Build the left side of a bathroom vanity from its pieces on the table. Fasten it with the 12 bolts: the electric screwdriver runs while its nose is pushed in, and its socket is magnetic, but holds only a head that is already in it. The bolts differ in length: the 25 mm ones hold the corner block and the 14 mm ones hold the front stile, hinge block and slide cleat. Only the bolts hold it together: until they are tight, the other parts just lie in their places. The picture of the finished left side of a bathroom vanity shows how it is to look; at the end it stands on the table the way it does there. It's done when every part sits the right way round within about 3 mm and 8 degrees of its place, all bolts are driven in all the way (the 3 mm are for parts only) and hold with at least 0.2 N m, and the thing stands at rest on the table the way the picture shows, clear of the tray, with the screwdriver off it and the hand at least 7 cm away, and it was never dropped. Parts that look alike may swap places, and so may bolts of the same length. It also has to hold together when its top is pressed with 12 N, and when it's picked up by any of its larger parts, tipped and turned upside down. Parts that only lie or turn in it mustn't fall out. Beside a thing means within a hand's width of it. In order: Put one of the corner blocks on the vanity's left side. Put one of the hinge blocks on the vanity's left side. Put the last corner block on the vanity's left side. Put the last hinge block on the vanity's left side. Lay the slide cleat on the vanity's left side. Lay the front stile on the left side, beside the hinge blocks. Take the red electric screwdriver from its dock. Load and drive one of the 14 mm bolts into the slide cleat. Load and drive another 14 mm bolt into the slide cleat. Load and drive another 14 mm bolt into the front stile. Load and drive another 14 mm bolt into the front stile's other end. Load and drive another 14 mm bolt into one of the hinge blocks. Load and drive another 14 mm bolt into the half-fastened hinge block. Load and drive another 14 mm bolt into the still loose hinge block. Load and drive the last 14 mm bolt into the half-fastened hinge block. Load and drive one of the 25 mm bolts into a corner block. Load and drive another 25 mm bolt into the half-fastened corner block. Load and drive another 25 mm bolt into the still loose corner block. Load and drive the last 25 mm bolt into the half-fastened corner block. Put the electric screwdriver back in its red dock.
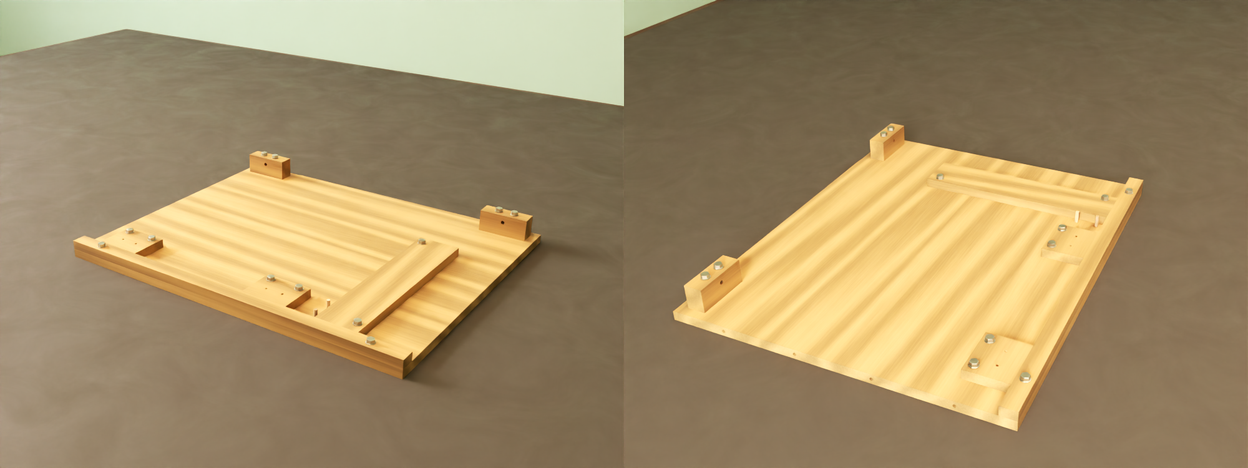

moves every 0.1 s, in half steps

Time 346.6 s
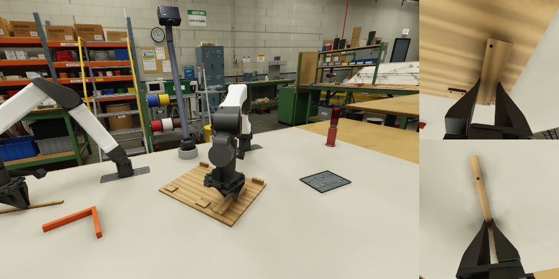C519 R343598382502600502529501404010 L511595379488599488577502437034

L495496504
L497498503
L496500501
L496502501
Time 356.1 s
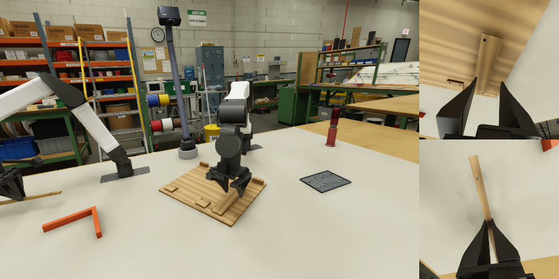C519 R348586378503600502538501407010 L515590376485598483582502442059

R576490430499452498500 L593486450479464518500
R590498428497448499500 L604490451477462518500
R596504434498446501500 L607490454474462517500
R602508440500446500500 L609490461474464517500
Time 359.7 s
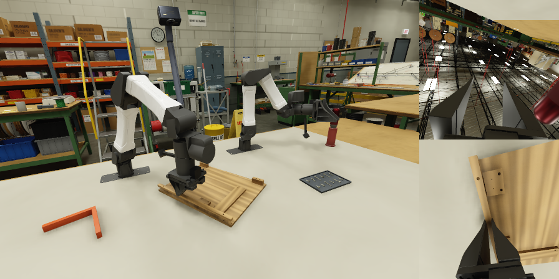C519 R469594384498600504556498583010 L643557468576495435565498576062

L494514620527470491500
L497520611522474495500
L506530595512480498500
L520542571499486504500
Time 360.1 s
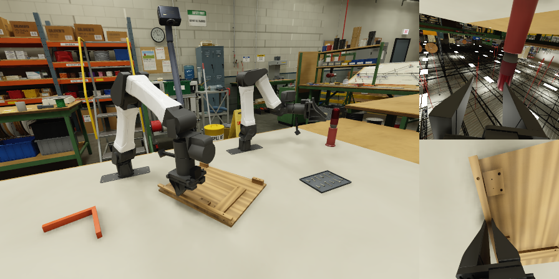C519 R469594384498600504556498583010 L644560490586500449550484585062

L529548549490492508500
L529542530485496507500
L520528516489498504500
L511512509494500502500
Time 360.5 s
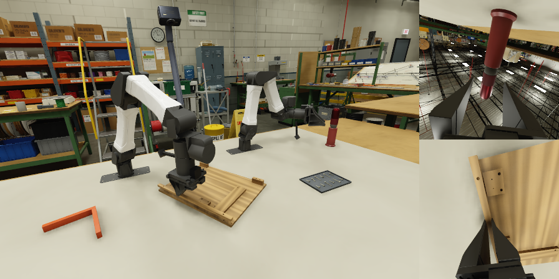C519 R469594384498600504556498583010 L648568496588501453547493588062

hold
hold
hold
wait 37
L502502499
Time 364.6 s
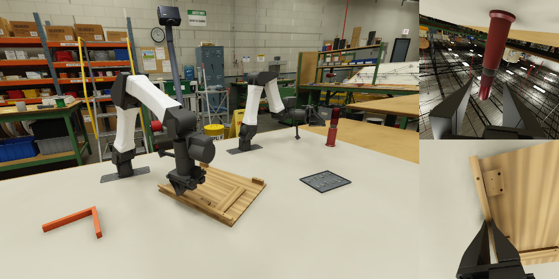C519 R469594384498600504556498583010 L649569497588500453547494588062

R499508496 L508502497
R493514492 L515502493
R494516494499498503500 L525500485498500501500
R494514496 L535500478
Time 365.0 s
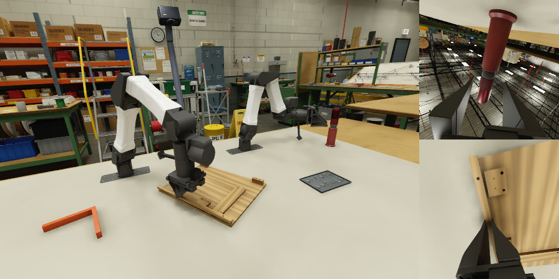C519 R468595384498600503555498583010 L651569495588501453547494588062

R497510497 L539502477
L537502477
R497506499500500500500 L528504484
L520502489
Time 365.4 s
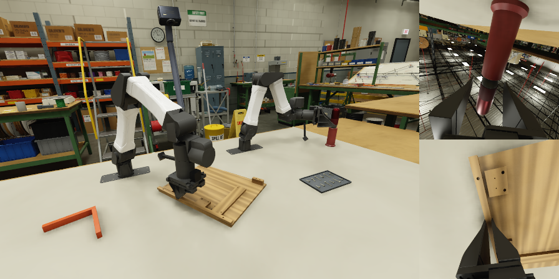C519 R468596383498600503555498583010 L657569491588500452548494588062

L511502494
hold
L504502499
L504504501499500503460
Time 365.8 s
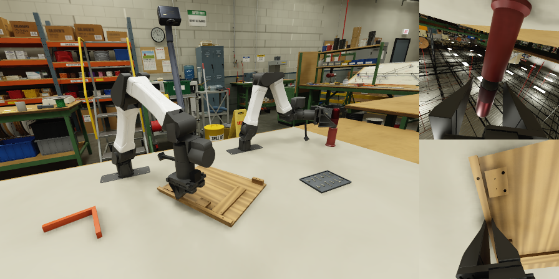C519 R468596384498600503555498583010 L658569491588500452548494588062

L502504499499500503460
L501502497498500501460
L502504499498500501490
L501502497500500500490
L501502497500500500490
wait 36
R503498501
R506496506500502500500
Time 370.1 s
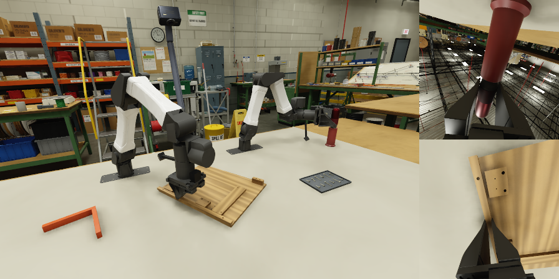C519 R468596384498600503555498583010 L659569491588500453547495588035

R508498504
hold
R504502501
R503504503
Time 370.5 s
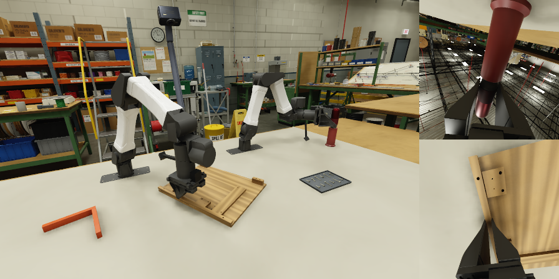C519 R469596384498600503556498583010 L659569491588500453547495588035

hold
R501506504
R501508502
hold
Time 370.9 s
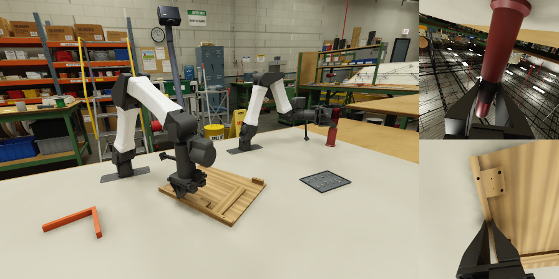C519 R469597385498600503556499583010 L659569491588500453547495588035

R500506500
R500506500502500499500
R503506503
R506506504504500499500
R504506505
R507504508
R507504508505502496500
hold
R510504511
hold
R507506508
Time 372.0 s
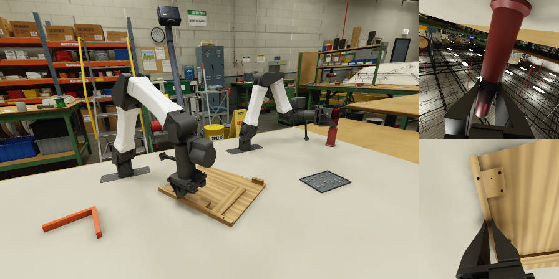C519 R469597385498600504556498583010 L659569491588500453547495588035

R506508504504500499500
R503512501502500499500
R501514497500500500500
R502516499
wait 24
R502514499
R499508498
R496502495500500500514
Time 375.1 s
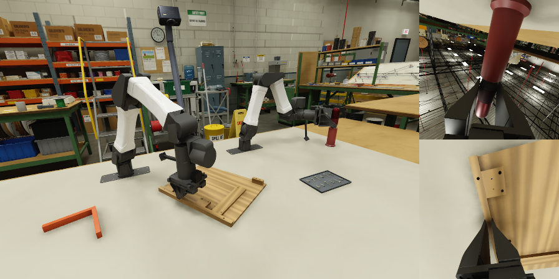C519 R469597384498600504556498583012 L659569491588500453547495588035

R499502498
R499502498500500500500
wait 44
R499500498 L502498499
R499492496 L506470500503500491500
R498482494 L511440501504500482500
R503470497499500496500 L511418503504500480500
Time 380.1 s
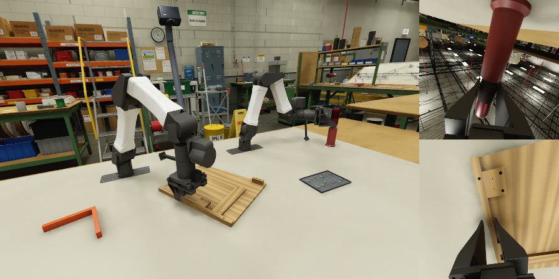C519 R469596384498600504556498583024 L659568491588500453547494588035

R509460501498498494500 L512396498506500479500
R519452506497496484500 L510370499
R527448510494494475533 L508354499
R541446516491490461500 L504348494
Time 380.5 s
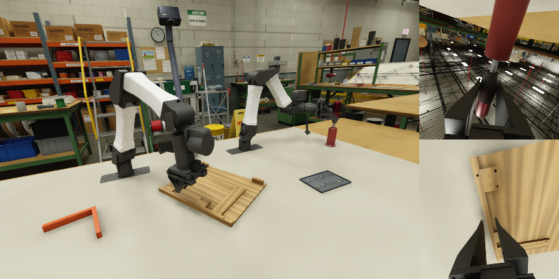C519 R472588385506600502554495584033 L659557491588500453547495588035

R550444523490488451500 L502352487505504477500
R554442528490484444500 L497368467508510478500
R553438533489482442500 L494390445509516482500
R550430536487478441500 L487416418511524484500
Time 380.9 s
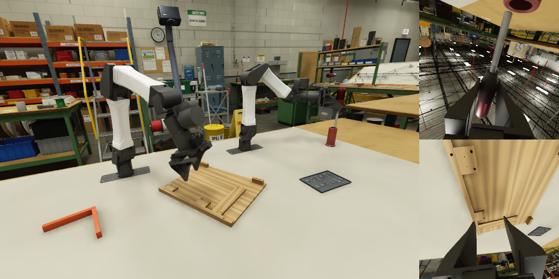C519 R482577389540592498542484589057 L658543485586501448552494585035

R544424538485478442500 L481436399511532484500
R535420541485476442500 L475450388511536484500
R528418546484474444500 L470454384511536484500
R519418551484472444500 L463454384511536484500
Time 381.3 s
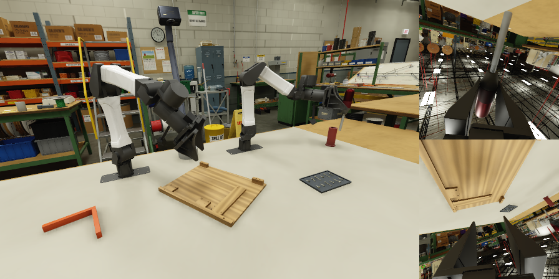C519 R489562397572569498521481596057 L654544465573508432569492572035

R514418554482470445500 L457452384509538482500
R505420559480470446500 L452454387509538482500
R498420562479470450500 L447456391507540483500
R489428561480472454500 L442456395506540481500
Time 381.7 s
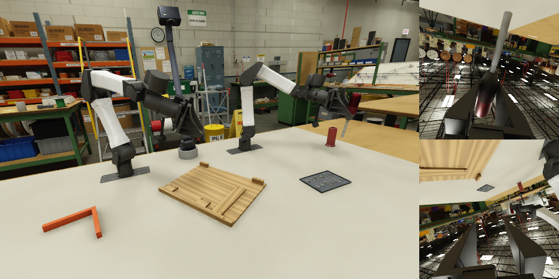C519 R491549406590543505499488599057 L645546447557514419582491556035

R485440556480474458500 L437452394504540482500
R485458545484480470500 L430454397503540482500
R488472534489486480500 L422454398502542480500
R494486519494492489500 L413456405500542481500
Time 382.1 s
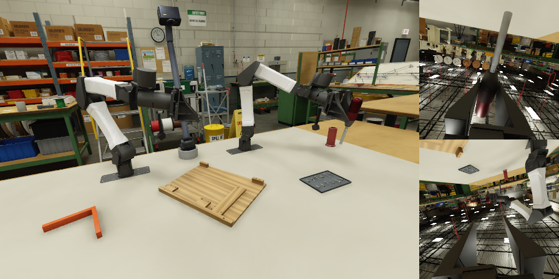C519 R488537416597520516483503598057 L630548426532521407595490530035

L408456408501542483500
L403458417499542484500
L400460422497544484500
L396458427497544484500
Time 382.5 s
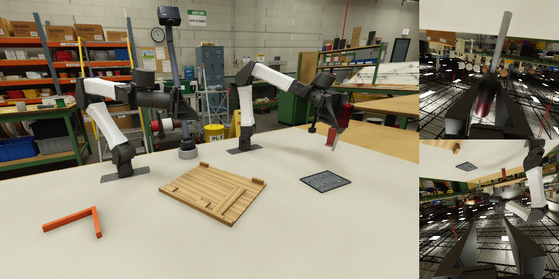C519 R488537416597518517482504598057 L614549412510526404599490508035

L393456432495544485500
L391454439493544485500
L390456448491546486500
L384458456492546488500
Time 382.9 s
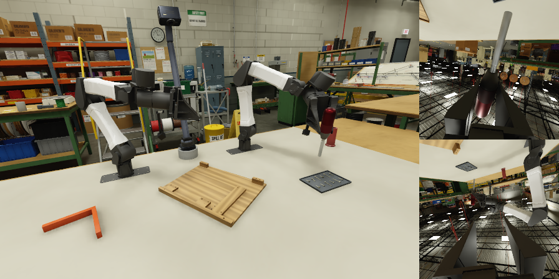C519 R488537416597518517482504598057 L590550400482531407597490478035

L380460462492546488500
L375460466491546491500
L375460472489546491500
L374460483489548493500
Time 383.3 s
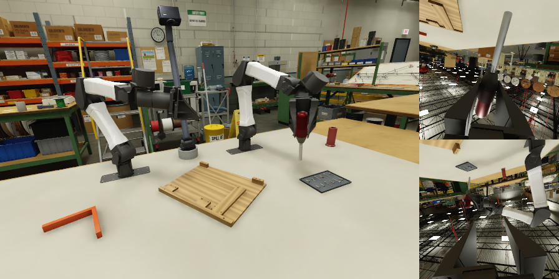C519 R488537416597518517482504598057 L570551396460534415589492455035

L374458494489548493500
L372456503488548496500
L370458510488548496500
L371458518487548498500
